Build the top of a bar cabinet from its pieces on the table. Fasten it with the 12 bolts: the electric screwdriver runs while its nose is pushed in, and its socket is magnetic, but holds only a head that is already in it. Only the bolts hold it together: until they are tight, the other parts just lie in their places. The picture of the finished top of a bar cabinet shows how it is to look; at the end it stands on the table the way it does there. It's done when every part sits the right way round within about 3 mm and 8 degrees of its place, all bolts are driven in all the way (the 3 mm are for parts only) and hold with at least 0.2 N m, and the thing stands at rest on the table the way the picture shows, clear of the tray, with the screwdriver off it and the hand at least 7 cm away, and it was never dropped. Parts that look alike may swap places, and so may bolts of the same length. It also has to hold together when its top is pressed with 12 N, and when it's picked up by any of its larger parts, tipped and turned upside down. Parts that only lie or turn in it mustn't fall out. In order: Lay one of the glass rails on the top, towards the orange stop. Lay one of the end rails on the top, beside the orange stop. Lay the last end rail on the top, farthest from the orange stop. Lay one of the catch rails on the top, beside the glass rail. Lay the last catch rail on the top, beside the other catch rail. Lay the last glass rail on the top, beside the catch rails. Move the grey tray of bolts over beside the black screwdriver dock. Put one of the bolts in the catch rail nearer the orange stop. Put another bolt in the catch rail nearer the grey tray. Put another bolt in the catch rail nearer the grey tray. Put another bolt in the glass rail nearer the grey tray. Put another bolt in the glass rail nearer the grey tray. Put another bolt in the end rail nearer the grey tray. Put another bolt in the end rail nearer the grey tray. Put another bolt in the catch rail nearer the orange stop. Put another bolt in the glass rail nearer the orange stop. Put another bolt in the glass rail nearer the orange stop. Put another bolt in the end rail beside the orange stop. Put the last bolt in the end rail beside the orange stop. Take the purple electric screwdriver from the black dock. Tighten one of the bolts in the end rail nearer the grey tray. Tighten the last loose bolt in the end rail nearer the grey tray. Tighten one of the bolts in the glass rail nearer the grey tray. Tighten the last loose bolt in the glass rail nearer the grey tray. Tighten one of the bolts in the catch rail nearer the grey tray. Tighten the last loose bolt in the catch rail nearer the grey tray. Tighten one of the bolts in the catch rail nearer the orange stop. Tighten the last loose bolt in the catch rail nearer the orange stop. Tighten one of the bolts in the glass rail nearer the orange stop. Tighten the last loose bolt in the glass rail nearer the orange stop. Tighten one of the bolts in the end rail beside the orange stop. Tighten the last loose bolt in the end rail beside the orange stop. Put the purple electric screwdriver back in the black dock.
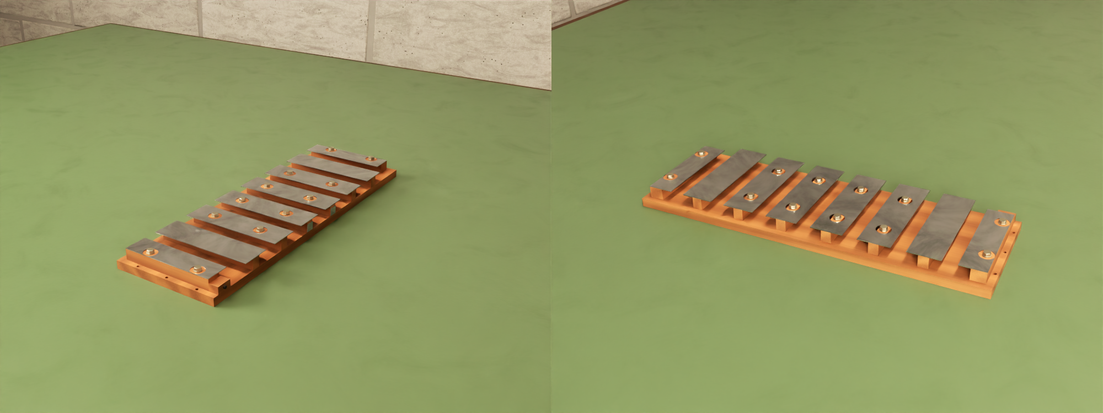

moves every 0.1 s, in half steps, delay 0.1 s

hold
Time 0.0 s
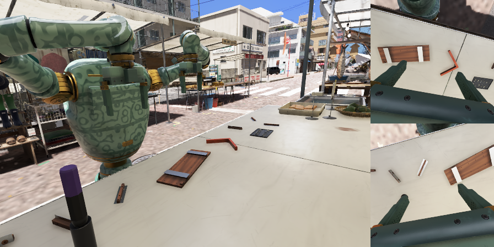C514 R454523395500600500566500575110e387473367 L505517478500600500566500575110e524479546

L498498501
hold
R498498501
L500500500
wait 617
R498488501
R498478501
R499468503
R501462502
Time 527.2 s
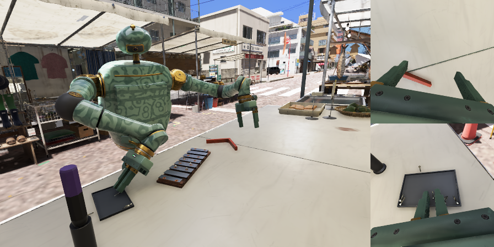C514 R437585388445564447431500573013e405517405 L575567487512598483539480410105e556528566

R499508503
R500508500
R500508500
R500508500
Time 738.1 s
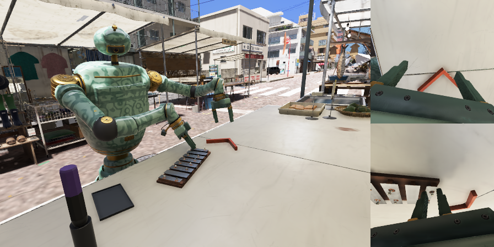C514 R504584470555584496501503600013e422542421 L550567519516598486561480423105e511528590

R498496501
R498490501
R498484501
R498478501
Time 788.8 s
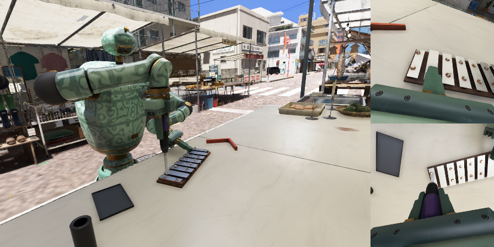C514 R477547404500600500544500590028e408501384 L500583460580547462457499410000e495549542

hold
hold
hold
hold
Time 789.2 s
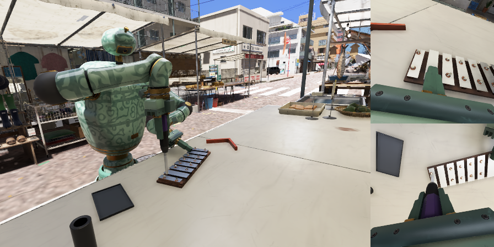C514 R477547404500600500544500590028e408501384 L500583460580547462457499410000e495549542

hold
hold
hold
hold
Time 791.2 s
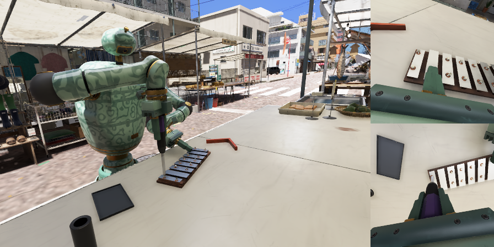C514 R474548405500600500544500590028e406502383 L500583460580547462457499410000e495549542

hold
R502500499
hold
hold
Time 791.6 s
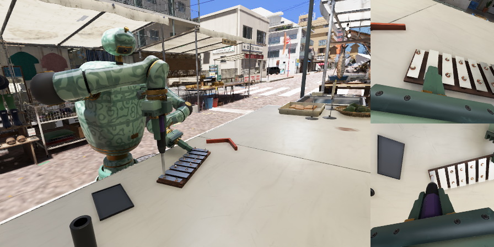C514 R474548405500600499544501590028e406502383 L500583460580547462457499410000e495549542

R502504499
R502508499
R500510500
R500508500
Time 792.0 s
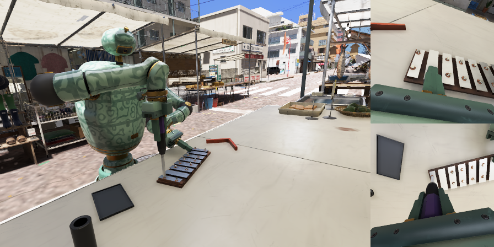C514 R474549405500600499544501590028e406502383 L500583460580547462457499410000e495549542

R501510497
hold
hold
R500508496
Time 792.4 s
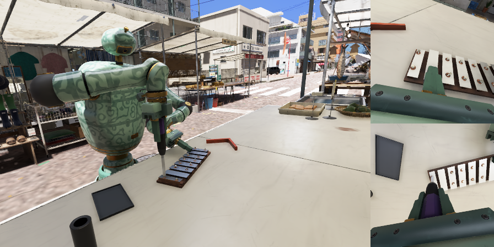C514 R474550406500600500544500590028e406503383 L500583460580547462457499410000e495549542

hold
R500508494
R502510493
hold
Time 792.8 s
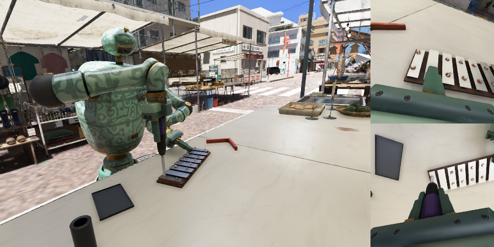C514 R474550405500600501544499590028e406503383 L500583460580547462457499410000e495549542

hold
hold
R500510496
R501510497
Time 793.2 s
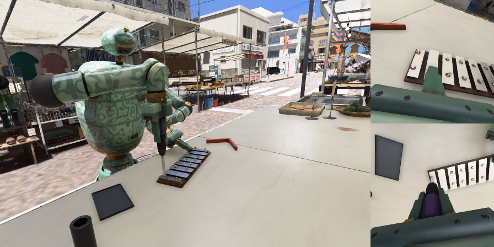C514 R474550405500600501544499590028e406503383 L500583460580547462457499410000e495549542

hold
hold
hold
hold
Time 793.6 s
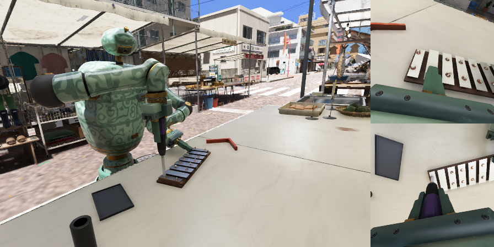C514 R474550406500600500544500590028e406503383 L500583460580547462457499410000e495549542

R500510496
hold
hold
hold
hold
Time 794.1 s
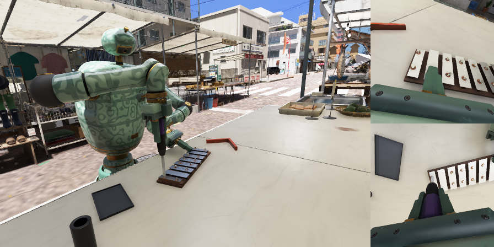C514 R474550406500600500544500590028e406503383 L500583460580547462457499410000e495549542

hold
hold
hold
hold
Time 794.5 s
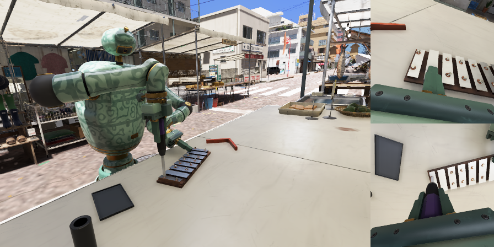C514 R474550406500600500544500590028e406503383 L500583460580547462457499410000e495549542

R500512496
hold
R502510495
hold
R500510496
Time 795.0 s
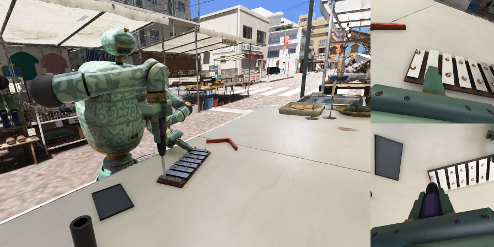C514 R474550405500600501544499590028e406503383 L500583460580547462457499410000e495549542

hold
hold
hold
hold
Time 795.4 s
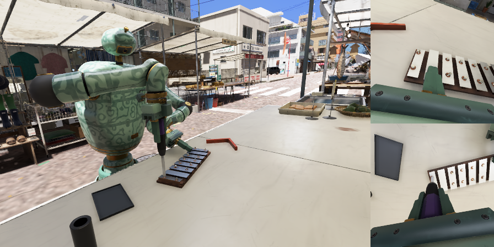C514 R474550406500600500544499590028e406503383 L500583460580547462457499410000e495549542

hold
hold
hold
hold
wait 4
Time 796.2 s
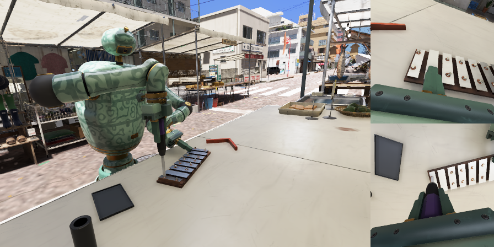C514 R474550406500600500544499590028e406503383 L500583460580547462457499410000e495549542

hold
hold
hold
hold
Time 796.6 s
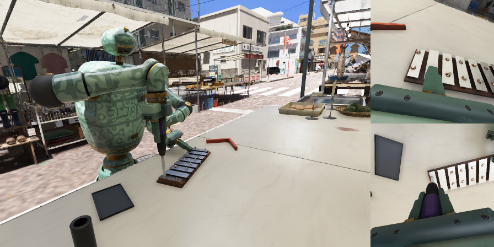C514 R474550406500600500544499590028e406503383 L500583460580547462457499410000e495549542

hold
hold
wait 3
R500512496
hold
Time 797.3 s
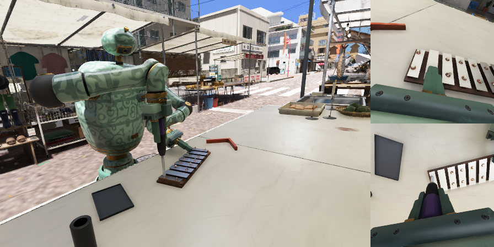C514 R474550406500600500544499590028e406503383 L500583460580547462457499410000e495549542

R500510496
hold
hold
hold
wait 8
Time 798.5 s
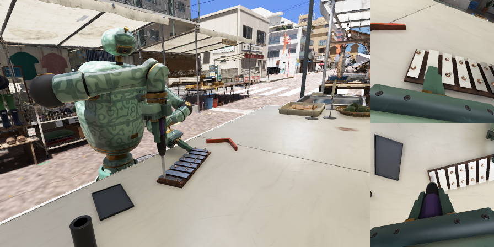C514 R474550406501600500544499590028e406503383 L500583460580547462457499410000e495549542

hold
hold
hold
R502508495498498501500
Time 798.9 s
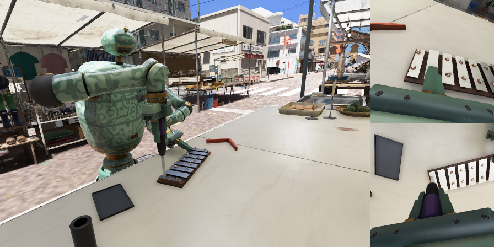C514 R474550406501600500544499590028e406503383 L500583460580547462457499410000e495549542

R502506495498496501500
R500502496498496501500
R500498496496496501500
R503494497496496501500
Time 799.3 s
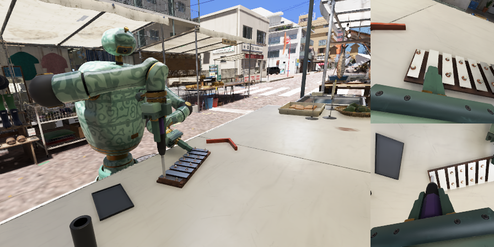C514 R474550405501600501542499591028e405503383 L500583460580547462457499410000e495549542

R507492495
R509488496500502500500
R511492496500506500500
R511500496500506500500
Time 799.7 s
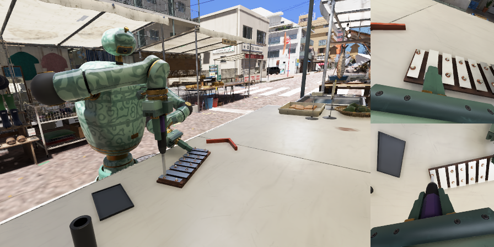C514 R475548405500600499542501591028e407502383 L500583460580547462457499410000e495550542

R509502496
hold
hold
hold
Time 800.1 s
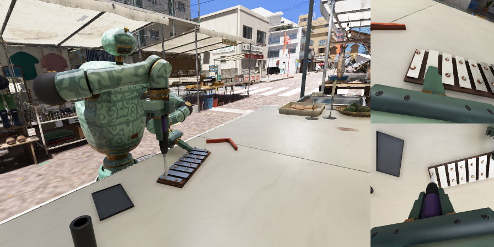C514 R476548404500600499543501590028e408502384 L500583460580547462457499410000e495549542

hold
hold
hold
hold
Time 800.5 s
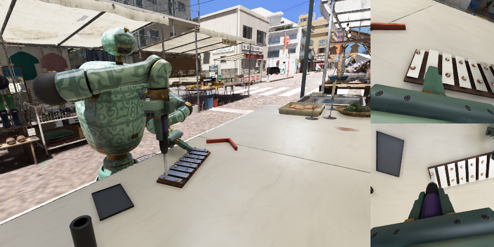C514 R476548404500600499543501590028e408502384 L500583460580547462457499410000e495549542

hold
hold
hold
hold
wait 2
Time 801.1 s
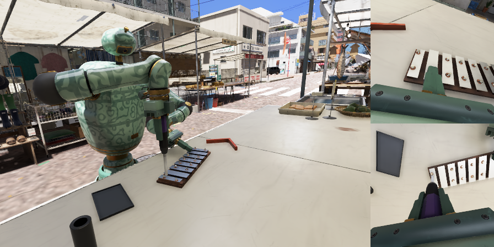C514 R476548404500600499543501590028e408502384 L500583460580547462457499410000e495549542

hold
hold
hold
hold
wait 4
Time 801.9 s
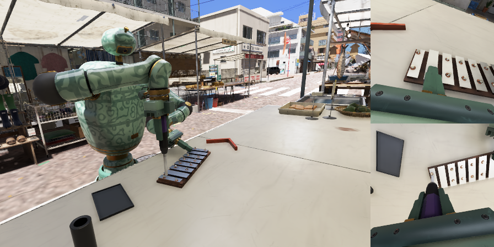C514 R476548404500600499543501590028e408502384 L500583460580547462457499410000e495549542

R498500501
R494500500
R493500503501502502500
R493500505
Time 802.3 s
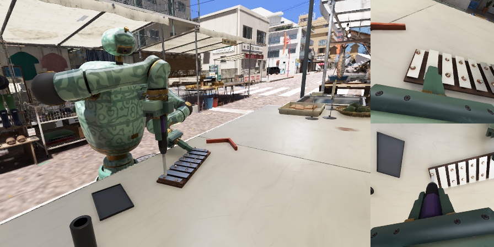C514 R475548404500600499544501590028e407502384 L500583460580547462457499410000e495549542

R494498502
R496498501
hold
hold
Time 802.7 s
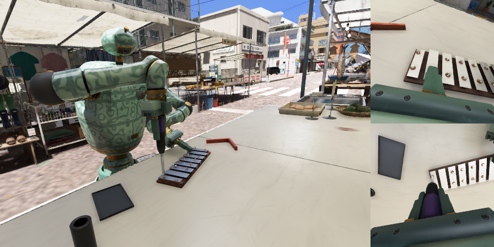C514 R474548405499600500544501590028e406501383 L500583460580547462457499410000e495549542

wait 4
R502502499
R502506499
R502510499
R502510499
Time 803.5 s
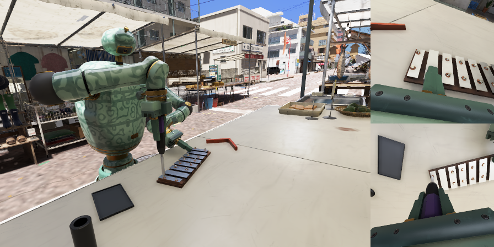C514 R474549405499600499544501590028e406502383 L500583460580547462457499410000e495549542

R502510499
hold
R502508499
R501508497
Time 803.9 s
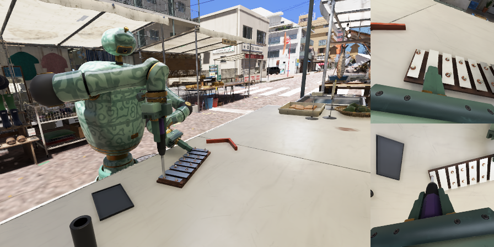C514 R474550405500600500544500590028e406503383 L500583460580547462457499410000e495549542

hold
R503508497
hold
R504508499500500500500
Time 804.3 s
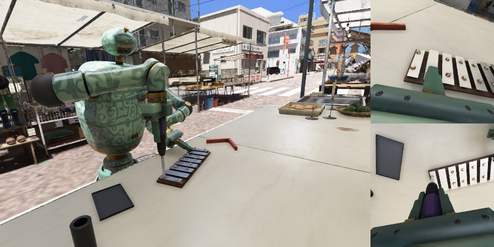C514 R474550405500600500544500590028e406503383 L500583460580547462457499410000e495549542

hold
R502508499
hold
hold
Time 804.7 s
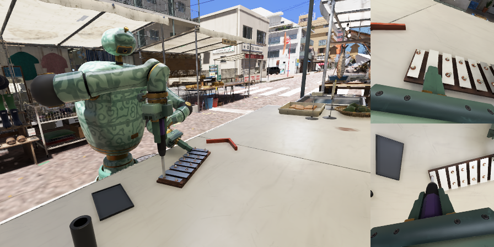C514 R474551405499600500544501590028e406503383 L500583460580547462457499410000e495549541

R501508497
R501510497
hold
R502508499
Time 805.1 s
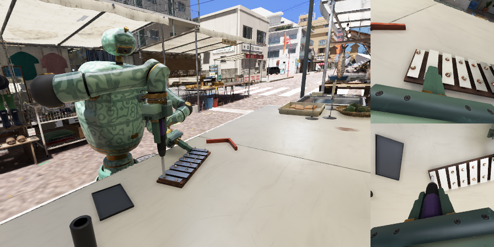C514 R474551405500600500544500590028e406503383 L500583460580547462457499410000e495549542

hold
hold
R502510499
hold
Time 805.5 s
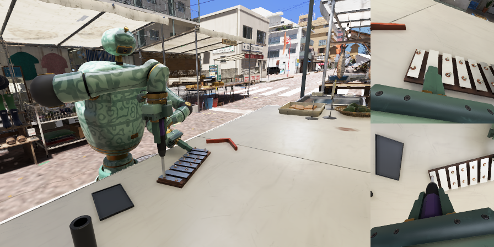C514 R474551405500600500544500590028e406503383 L500583460580547462457499410000e495549542

hold
hold
hold
hold
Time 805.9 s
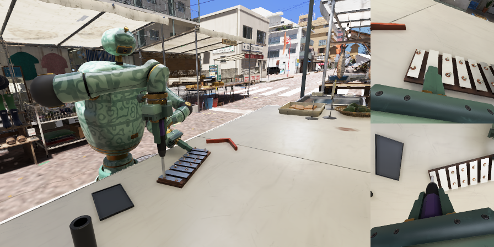C514 R474551405500600500544501590028e406503383 L500583460580547462457499410000e495549542

R502510499
hold
hold
hold
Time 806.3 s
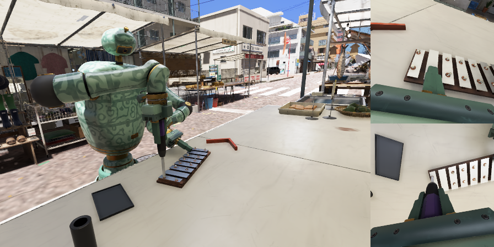C514 R474551405500600500544501590028e406503383 L500583460580547462457499410000e495549542

hold
R502510499
hold
hold
